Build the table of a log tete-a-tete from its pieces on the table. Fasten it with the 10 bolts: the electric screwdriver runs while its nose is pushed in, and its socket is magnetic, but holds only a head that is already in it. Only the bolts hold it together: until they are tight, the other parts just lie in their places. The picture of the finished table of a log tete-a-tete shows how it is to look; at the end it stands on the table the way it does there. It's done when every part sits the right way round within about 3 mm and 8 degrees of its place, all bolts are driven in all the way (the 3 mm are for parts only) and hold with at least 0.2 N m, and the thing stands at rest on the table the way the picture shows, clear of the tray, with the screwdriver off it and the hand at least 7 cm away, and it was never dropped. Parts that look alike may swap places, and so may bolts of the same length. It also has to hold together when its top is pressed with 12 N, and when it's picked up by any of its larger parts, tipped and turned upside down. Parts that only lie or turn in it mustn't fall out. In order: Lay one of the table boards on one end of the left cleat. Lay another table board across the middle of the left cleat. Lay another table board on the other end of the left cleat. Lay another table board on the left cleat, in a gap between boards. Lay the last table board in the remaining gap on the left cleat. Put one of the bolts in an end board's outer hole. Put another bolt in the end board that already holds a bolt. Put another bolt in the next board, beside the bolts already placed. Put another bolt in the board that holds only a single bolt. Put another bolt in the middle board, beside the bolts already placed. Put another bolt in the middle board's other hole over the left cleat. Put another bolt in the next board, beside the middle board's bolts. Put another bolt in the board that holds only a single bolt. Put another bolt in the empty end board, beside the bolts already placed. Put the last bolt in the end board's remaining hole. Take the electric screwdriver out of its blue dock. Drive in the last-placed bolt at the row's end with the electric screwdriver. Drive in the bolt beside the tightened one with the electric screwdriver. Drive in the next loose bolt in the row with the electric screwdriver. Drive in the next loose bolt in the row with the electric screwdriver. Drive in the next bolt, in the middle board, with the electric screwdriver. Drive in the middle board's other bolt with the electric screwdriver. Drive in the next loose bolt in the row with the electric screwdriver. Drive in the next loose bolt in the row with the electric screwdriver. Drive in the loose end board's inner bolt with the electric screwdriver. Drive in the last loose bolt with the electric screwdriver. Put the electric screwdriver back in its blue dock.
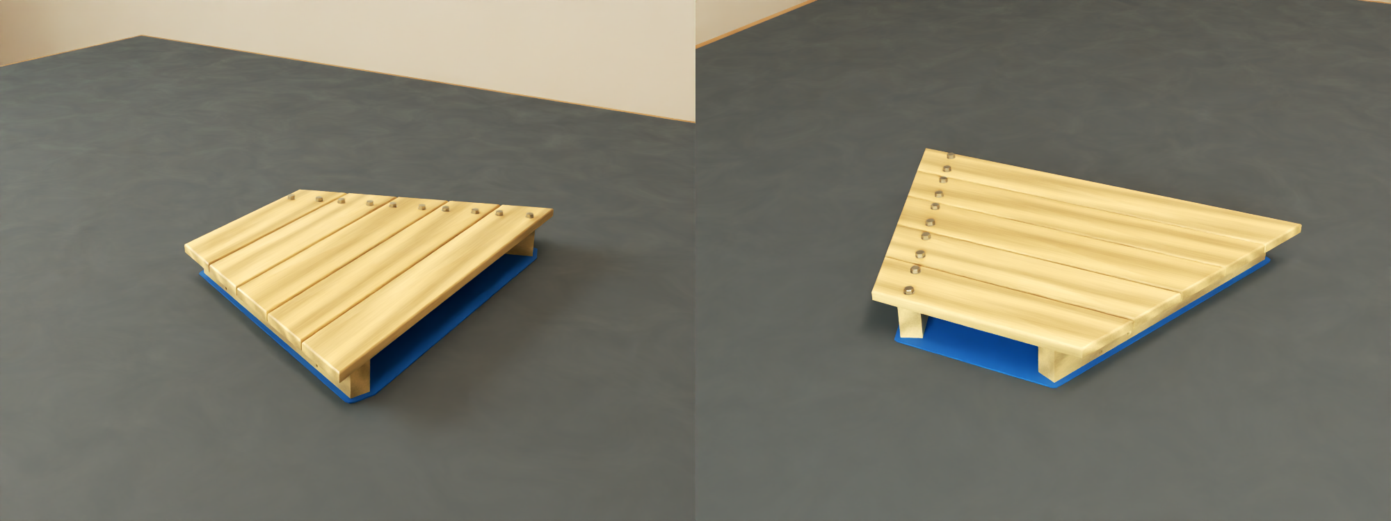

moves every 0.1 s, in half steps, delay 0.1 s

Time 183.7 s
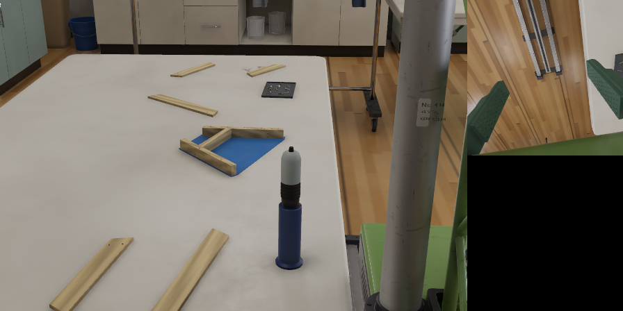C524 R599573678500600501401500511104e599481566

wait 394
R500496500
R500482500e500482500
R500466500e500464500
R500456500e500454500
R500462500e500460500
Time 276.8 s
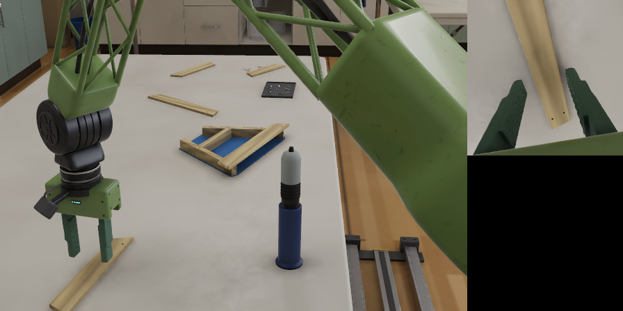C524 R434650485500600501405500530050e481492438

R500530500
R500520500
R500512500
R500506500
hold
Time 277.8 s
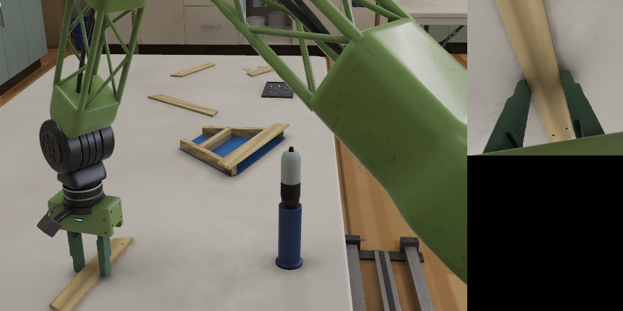C524 R434658485500600501405500530038e478497441

R500500500500500500494
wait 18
R500494500
R500486502
R502476510
R502466520
R502456534
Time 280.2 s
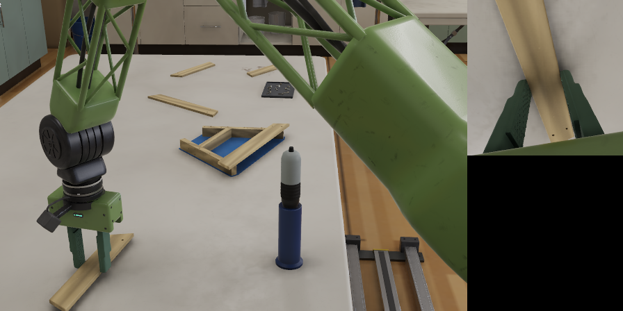C524 R434654486500600501405500530038e481495440

R504452546
R505454564
R505456576
R504460582
R508464582
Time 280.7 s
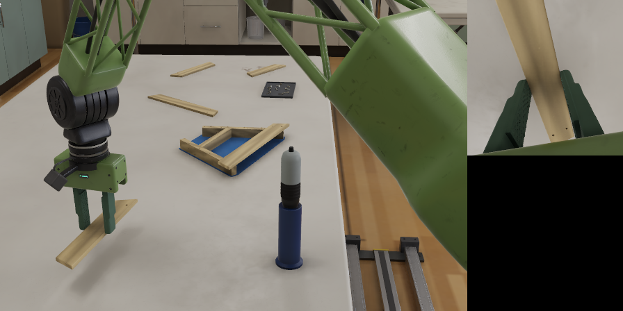C524 R435642502500600501405500530038e487493445

R509472574
R507476564
R502486546
R501492528
R500496514
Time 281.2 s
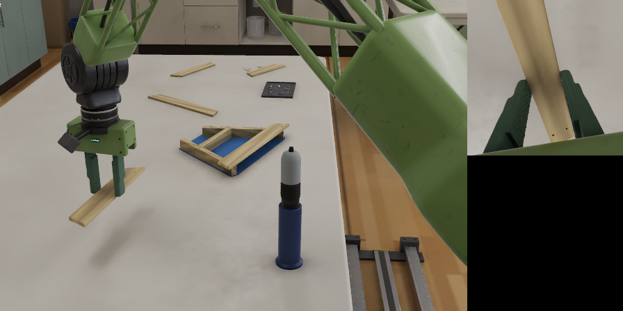C524 R436636518500600501405500530038e491496451

hold
hold
hold
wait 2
B502498499
B508493496
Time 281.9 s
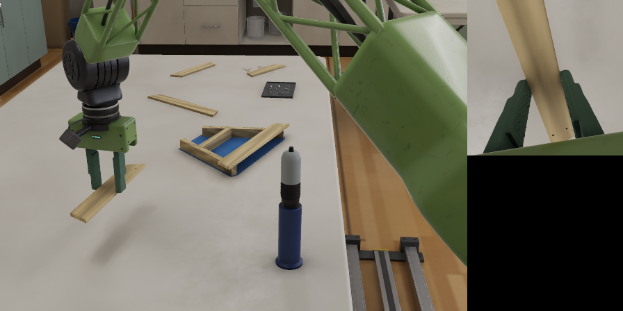C524 R437635519500600501405500530038e491496451

B518486491
B528479485
B536472481
B543467478
B549464475
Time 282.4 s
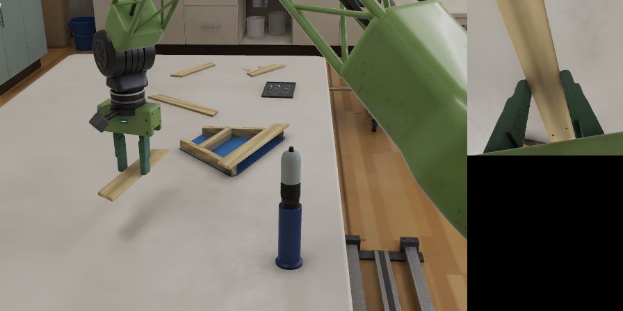C524 R450635547500600501407499536038e500496476

B553463473
B555463472
B555464473
B554466474
B550470476
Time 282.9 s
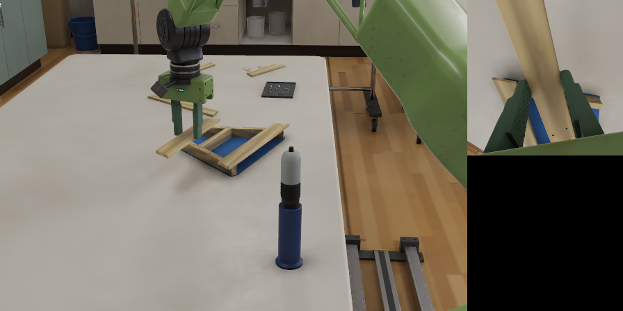C524 R471635590500600501410500544038e514496510

B545475478
B537480482
B528485487
B517491492
B507497496
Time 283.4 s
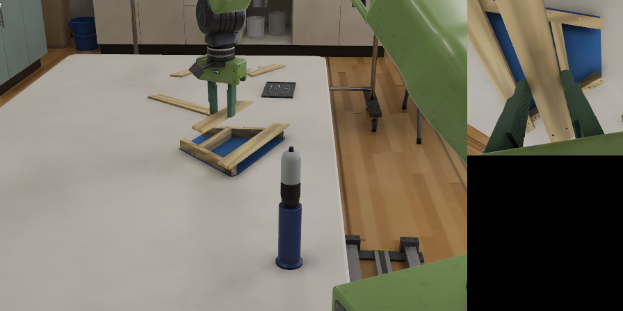C524 R488635621500600501413500550038e526496541

hold
hold
hold
hold
hold
hold
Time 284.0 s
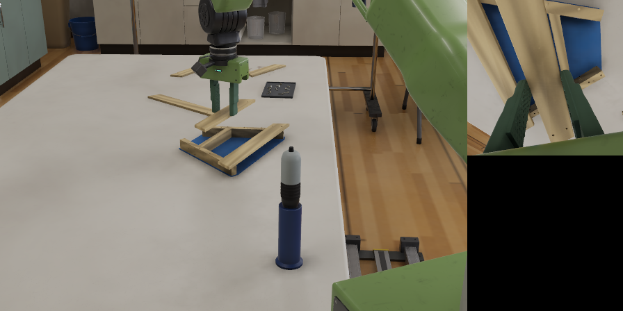C524 R489635622500600501414500550038e527496544

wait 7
R500502500
R500506500
R500512498
R500518498
R500528498
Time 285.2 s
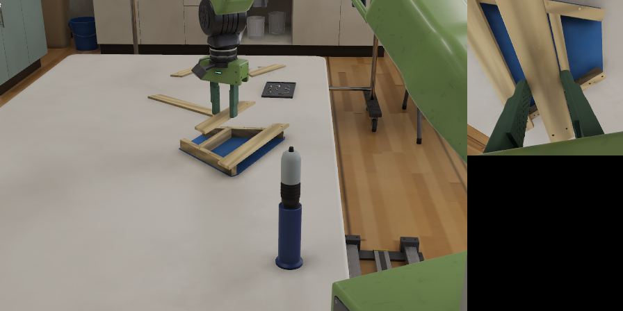C524 R489637622500600501414500550038e527497544

R498536500
R498538500
R500534500
R502528500
R500522500
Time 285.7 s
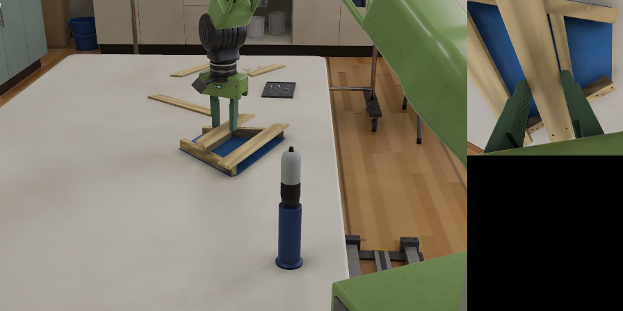C524 R489646622500600501414500550038e526501547

R500512500
hold
hold
R500498500
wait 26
R502506500
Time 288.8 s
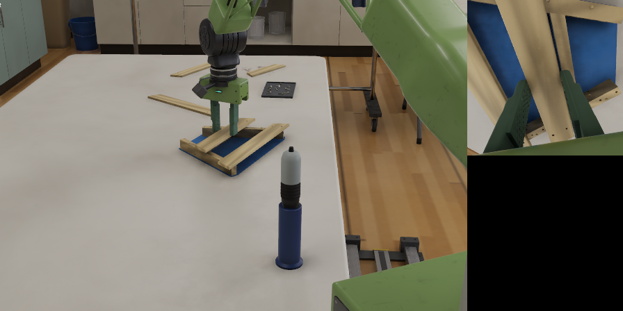C524 R489648622500600501414500550038e525503548

R502512500
R502514500
R500510500
R500508500
R500506500
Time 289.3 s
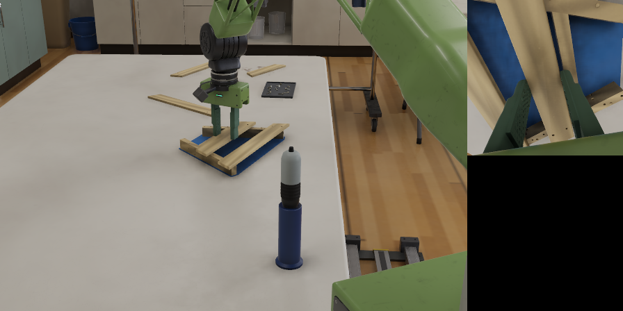C524 R489651622500600501414500550038e525505549

R500504500
hold
hold
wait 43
R500502500500500500514
R500502500500500500510
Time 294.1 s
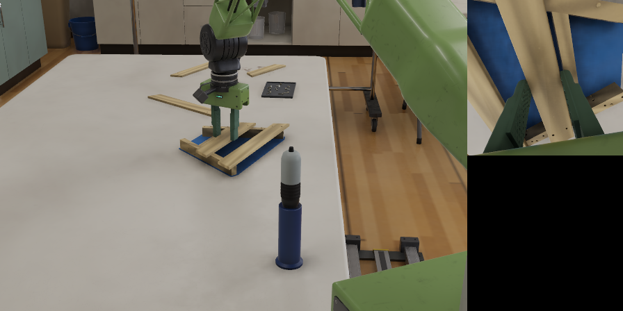C524 R489651622500600501414499550038e525505549

hold
hold
hold
R500494500
R500488502
R500478510
